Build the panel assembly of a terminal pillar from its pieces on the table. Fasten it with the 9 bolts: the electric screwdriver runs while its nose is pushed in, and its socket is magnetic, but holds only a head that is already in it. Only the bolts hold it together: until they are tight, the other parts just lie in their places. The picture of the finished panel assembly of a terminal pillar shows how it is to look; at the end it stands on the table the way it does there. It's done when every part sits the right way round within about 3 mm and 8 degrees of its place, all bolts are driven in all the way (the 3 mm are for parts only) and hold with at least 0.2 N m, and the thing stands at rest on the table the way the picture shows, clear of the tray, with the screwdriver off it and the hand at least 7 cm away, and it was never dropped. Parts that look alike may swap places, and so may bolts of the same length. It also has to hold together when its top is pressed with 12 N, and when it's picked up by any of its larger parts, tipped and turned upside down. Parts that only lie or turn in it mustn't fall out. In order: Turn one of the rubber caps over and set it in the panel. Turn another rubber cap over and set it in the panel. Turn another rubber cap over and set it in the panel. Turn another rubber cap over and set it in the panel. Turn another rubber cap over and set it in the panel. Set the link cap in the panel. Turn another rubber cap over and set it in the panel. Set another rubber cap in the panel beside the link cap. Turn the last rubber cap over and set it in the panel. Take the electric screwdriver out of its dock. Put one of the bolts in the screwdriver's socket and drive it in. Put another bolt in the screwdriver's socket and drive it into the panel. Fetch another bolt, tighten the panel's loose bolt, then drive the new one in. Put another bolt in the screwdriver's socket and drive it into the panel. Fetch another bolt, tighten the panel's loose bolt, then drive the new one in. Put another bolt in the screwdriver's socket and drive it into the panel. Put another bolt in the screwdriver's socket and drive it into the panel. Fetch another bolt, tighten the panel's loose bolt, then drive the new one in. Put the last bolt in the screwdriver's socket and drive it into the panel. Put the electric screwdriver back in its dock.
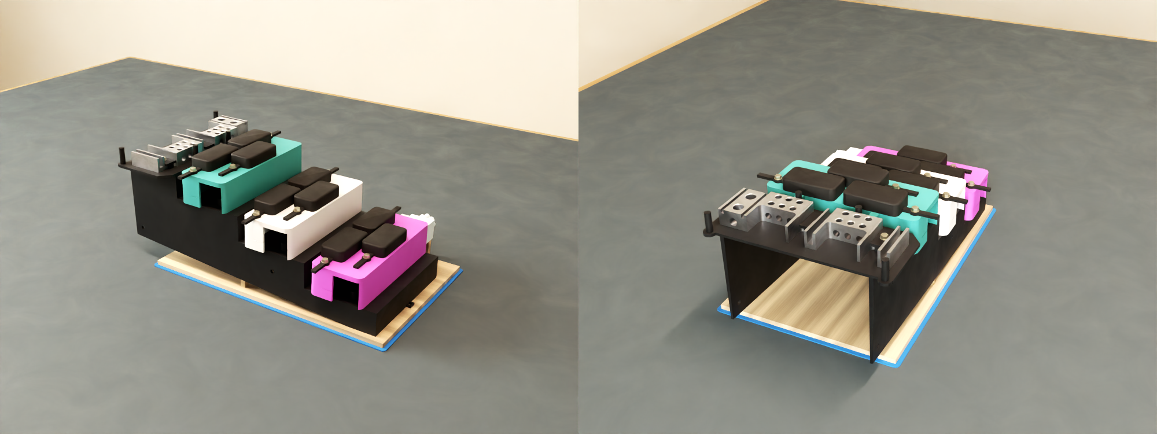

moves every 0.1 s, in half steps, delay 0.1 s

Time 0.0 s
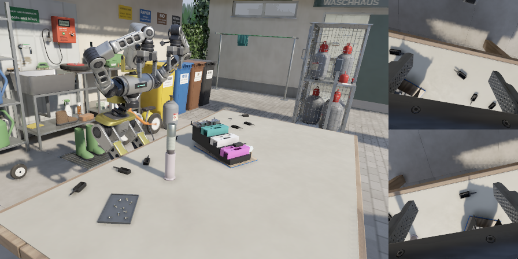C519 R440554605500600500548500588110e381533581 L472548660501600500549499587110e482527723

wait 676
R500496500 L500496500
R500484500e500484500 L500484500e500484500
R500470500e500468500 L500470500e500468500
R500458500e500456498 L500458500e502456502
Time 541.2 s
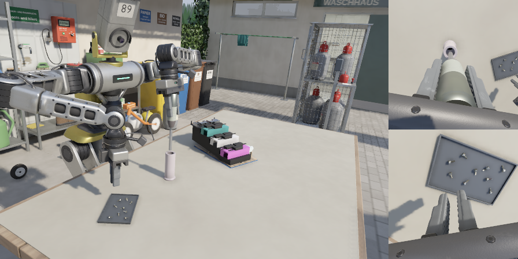C519 R445619439497600498558500418012e377545429 L486570486515598491451499413034e498526559

R500524500 L544460539490516510500
R502510500 L554466551486520513500
R500502500500500500500 L559474558484522513500
L564486561482524513500
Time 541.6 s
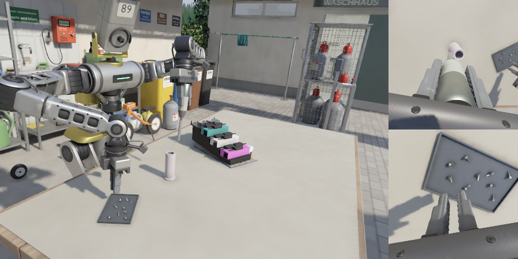C519 R445623439495600497561501421012e380546429 L497562496505598480440487421034e505526572

L564496561482524511500e531532594
L564504559482524511500
L565512557479524510500
L563524556479522510500
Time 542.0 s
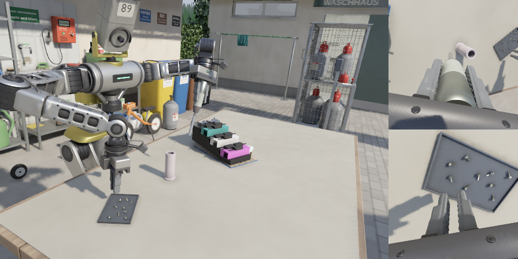C519 R445623439495600497561501421012e380546429 L511562509491594467429471436034e512533593

L558530550481520508500
R500500500 L544530541485516505500
L532528529489512504500
L517522515492508501500
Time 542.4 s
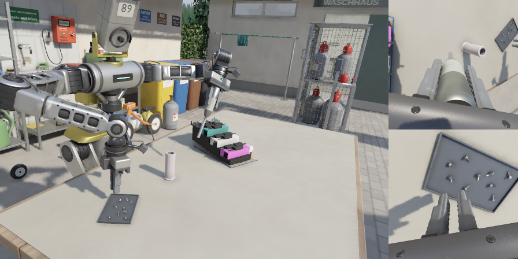C519 R445623439495600497561501421012e380546429 L522569519481588456423459451034e514543608

L507516507496504501500
hold
L500500502
hold
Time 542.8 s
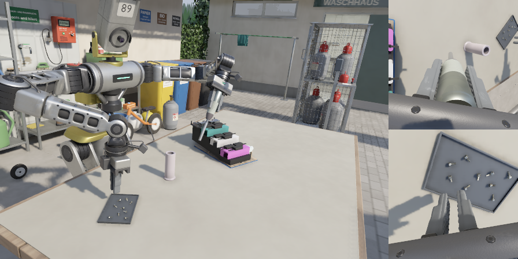C519 R445623439495600497561501421012e380546429 L524572521479587455422457455034e513547610

hold
L500498500498500500500
hold
hold
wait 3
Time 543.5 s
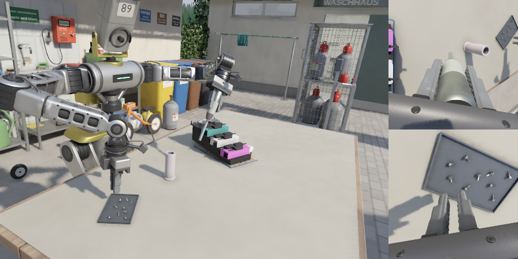C519 R445623439495600497561501421012e380546429 L524572521479586454422457455034e513547611

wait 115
R500504500
R500510502
R500518502
R500524502
R498528500
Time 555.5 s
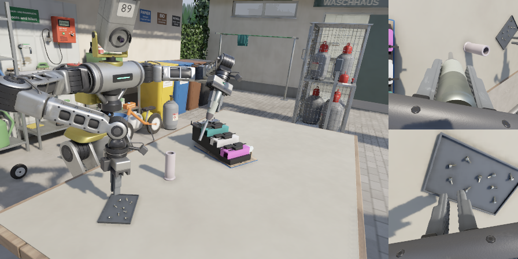C519 R445626439495600497561501421012e380547429 L524572521479586454422457455034e513547611

R498530500
R500526500
R500520502
R498514502
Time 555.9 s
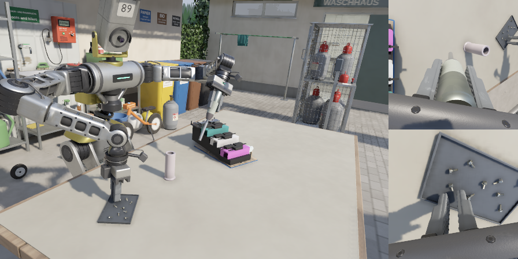C519 R445632439495600497561501421012e382549429 L524572521479586454422457455034e513547611

R498510500
R500508500
R500508502
R500506502
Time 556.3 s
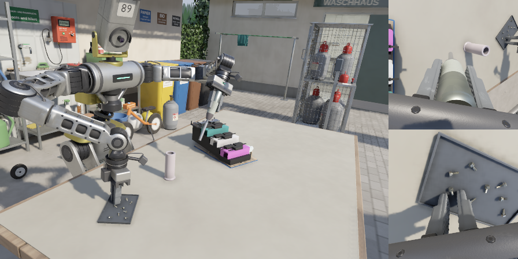C519 R445634440495600497561501421012e383550429 L524572521479586454422457455034e513547611

R500508502
hold
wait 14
R500504502
R502502502500498500500
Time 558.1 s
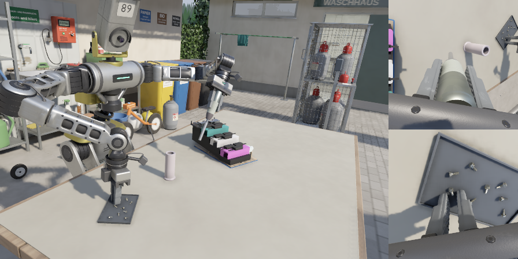C519 R445634440495600497561500420012e383550429 L524572521479586454422457455034e513547611

hold
hold
R500502500502500502495
hold
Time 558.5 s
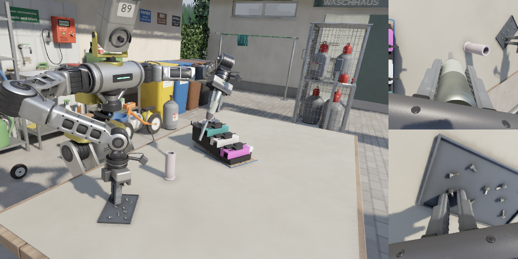C519 R445634440495600497561500421012e383550429 L524572521479586454422457455034e513547611

R498502500500500500500
hold
hold
R500500500
R502498502
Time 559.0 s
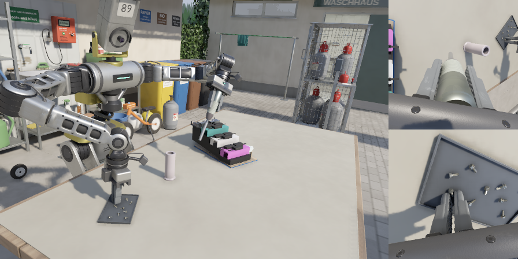C519 R445634440495600497561501421005e383550429 L524572521479586454422457455034e513547611

hold
R505498503
R505500505e510492500
R505500503
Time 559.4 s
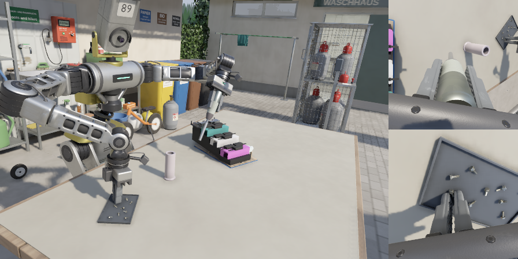C519 R446634440495600497561501421005e384550429 L524572521479586454422457455034e513547611

R502502502
R500504500
hold
R500502500500500500495
hold
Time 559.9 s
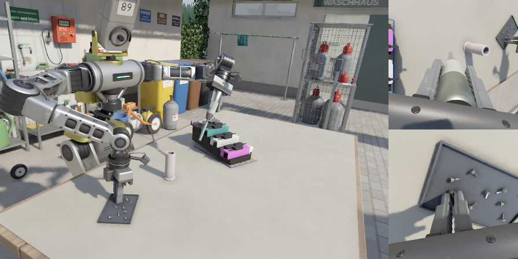C519 R446634441495600497561501421005e385549429 L524572521479586454422457455034e513546611

hold
R500502500
hold
hold
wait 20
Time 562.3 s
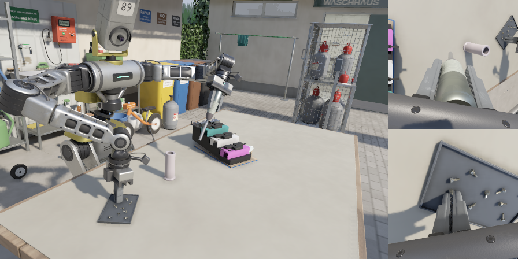C519 R446634441495600497561501421001e385549429 L524572521479586454422457455034e513546611

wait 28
R500494500
R502484502
R512466508503500495500
R521452516507498493500
R529440527510498490500
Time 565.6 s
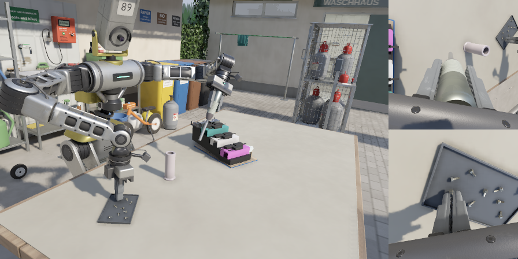C519 R448630441496600498561501421001e384548429 L524572521479586454422457455034e513546611

R537432536512498488500
R544430543516498485500
R552430549517498483500
R555432557517496483500
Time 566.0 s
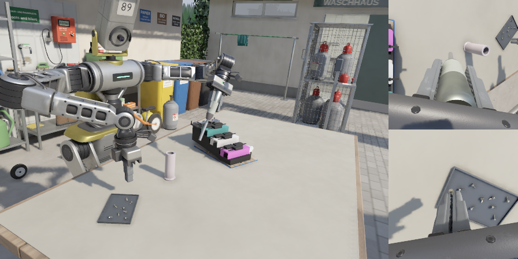C519 R455616449505600507563502422001e384545429 L524572521479586454422457455034e513546611

R558434563519496480500e525480502
R561442564520498478500
R565450567520498478500
R568462571520496478500
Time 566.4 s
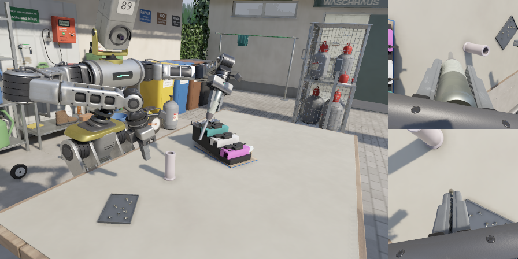C519 R468602462520596521565503424001e389541429 L524571521479586454422457455034e513545611

R570470573522496476500
R571486575522496474500
R571502575522498474500e542518509
R570518573522498474500
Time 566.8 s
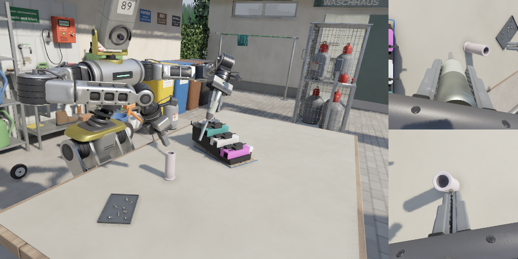C519 R483595478535586537568504427001e398543430 L524572521479586454422457455034e513546611

R568530571522498474500
R567540565522498474500
R564548559520498476500
R554546551516498479500
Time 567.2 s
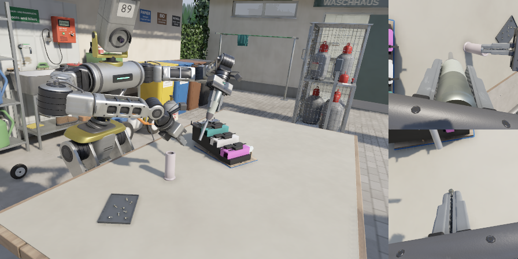C519 R499601494549571551570503428001e409551433 L524571521479586454422457455034e513547611

R542540543513500481500
R530530531508500486500
R518522521504500491500
R508510511503500495500
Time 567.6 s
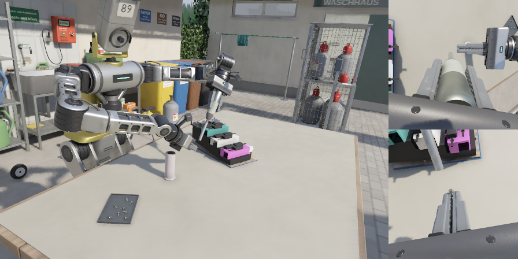C519 R509610504557558558571501429001e416562437 L524572521479586454422457455034e513547611

R503504504
hold
hold
hold
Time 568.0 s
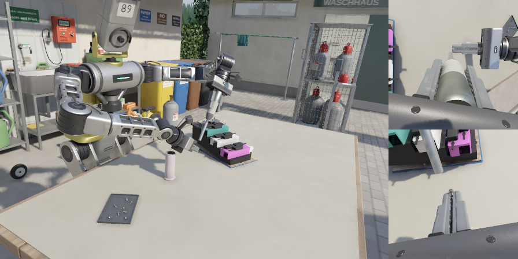C519 R510611506558556559571501429001e417564438 L524572521479586454422457455034e513547611

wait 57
L500500500
L499504494
L496508489
L495512483
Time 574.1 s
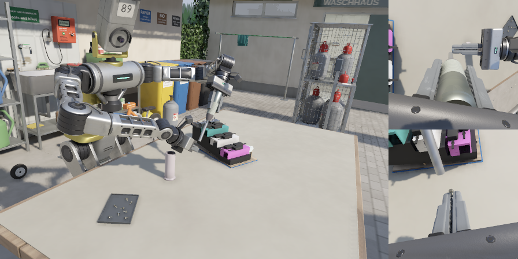C519 R510611506558556559571501429001e417564438 L524573520479586454422457455034e513547610

L496514480
L495512485
L497510492
R498498500 L495508497
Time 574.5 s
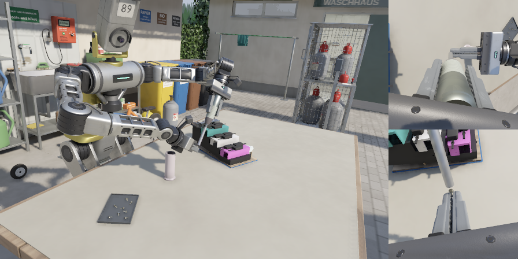C519 R510611506558556559571501429001e417564438 L523576516479586454422457455034e514548608

L495506497
L495506497
L495510497
L495514495
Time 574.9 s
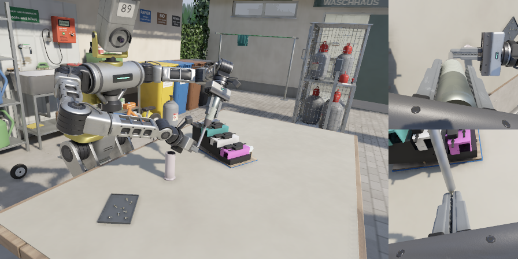C519 R509612505558557558571501429001e417564438 L522577516479586454422457455034e514549607

L495516495
L495512495
L497510496
L497510496
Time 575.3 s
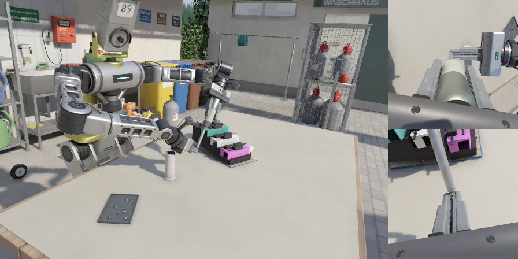C519 R509612505557558558571501429001e417563438 L522578515479586454422457455034e514550607

hold
L496508499
L495504497
L497502494
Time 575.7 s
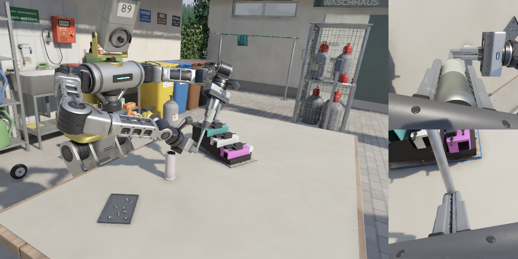C519 R509612505557558558570501429001e417564438 L522579515479586454422457455034e514550607

L499500496
L502492502
L505488505
L505492503
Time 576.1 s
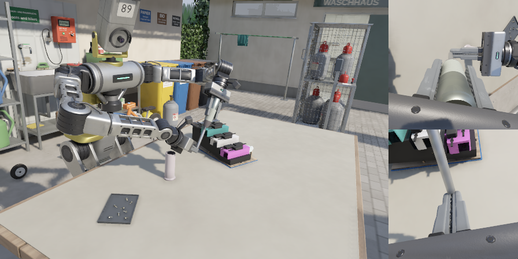C519 R509611505558557558571501429001e417564438 L522578515479586454422457455034e514549607

L502496502
hold
hold
R500500500
hold
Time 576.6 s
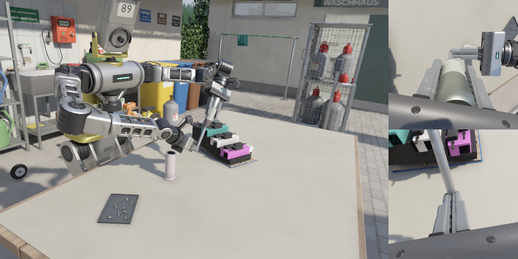C519 R510611506558556559571501429001e417564438 L522577516479586454422457455034e514549607

hold
hold
hold
hold
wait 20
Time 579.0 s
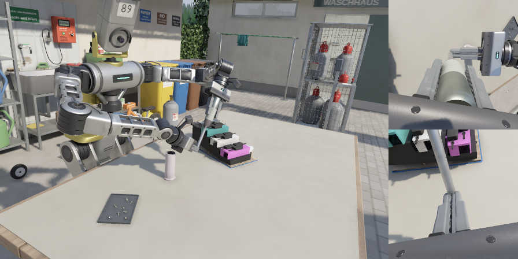C519 R510611505558556559571501429001e417564438 L522577516479586454422457455034e514549607

hold
hold
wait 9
R500502500500500500514
R500502500500500500512
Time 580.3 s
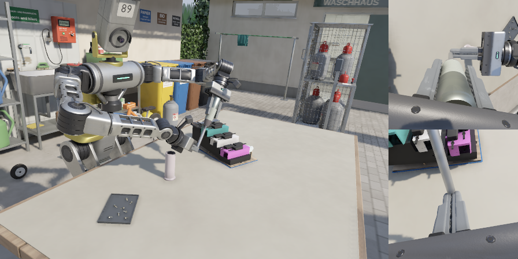C519 R510611506558556559571501429001e417564438 L522577516479586454422457455034e514549607

hold
hold
R498498500 L500496500
R495494497 L503488504
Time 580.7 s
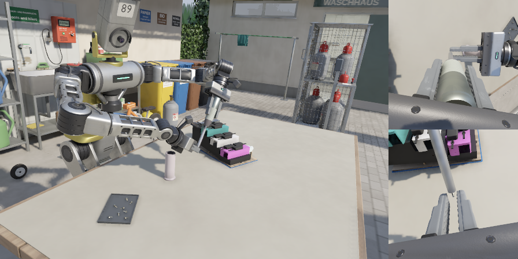C519 R510611506558556559571501429012e417564438 L522577515479586454422457455034e514549607

R490490492 L505480507
R487490484496498499500 L510482508502500498500
R484490479490494500500 L516488509506500497500
R475486466482490499500 L529494515511500492500
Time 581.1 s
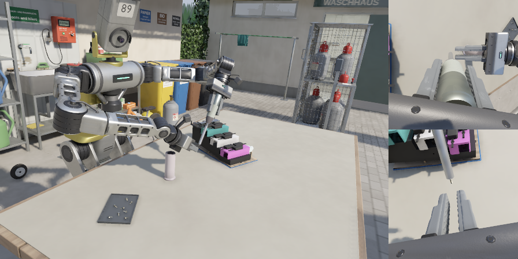C519 R507609503558558558571499430012e415563437 L524574517480587455421458455034e514548607

R467480451473486499500 L547498522514500485500
R458474437467480500500 L564500529520500478500
R450472426464476501500 L577504533526500475500
R444476419462474501500 L579510532526500475500
